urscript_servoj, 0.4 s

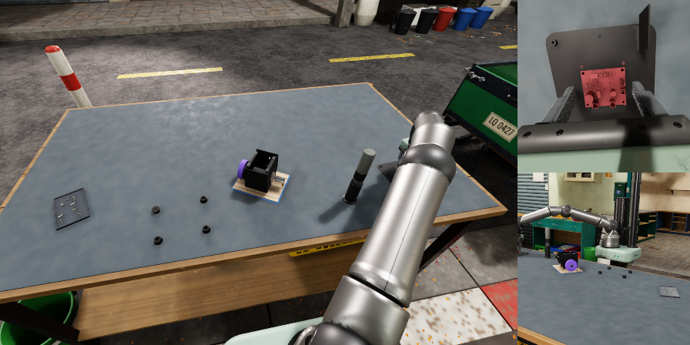R joints 46 67 2 43 -10 63 -135, 552 -541 28, 1 -17 -99, -100 -8 0, 80. Torso joints 430. Base. Camera 12 135 683, 69 -13 -71, -18 -98 0
servoj([0.7942, 1.1662, 0.0411, 0.7523, -0.1712, 1.1011, -2.3591])
rq_move(70)
set_torso([0.430])
set_base([0.000, 0.000, 0.0000])

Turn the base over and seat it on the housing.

servoj([0.7942, 1.1794, 0.0409, 0.7548, -0.1727, 1.0840, -2.3571])
